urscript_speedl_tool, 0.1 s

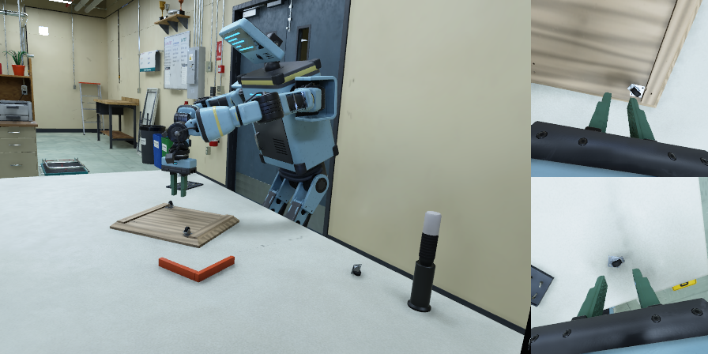R -404 346 1923, -1 100 0, -39 0 92, 40. L -279 342 1296, 0 100 0, -93 0 36, 26. Base. Camera 419, 1 20 98, 100 -6 0

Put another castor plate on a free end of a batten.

speedl(in_tool([0.002, -0.002, 0.010, 0.00, 0.00, -0.44]), a=5) # right
rq_move(180) # right
speedl(in_tool([0.000, 0.000, 0.000, 0.00, 0.00, 0.00]), a=5) # left
rq_move(194) # left
set_base([0.000, 0.000, 0.00])
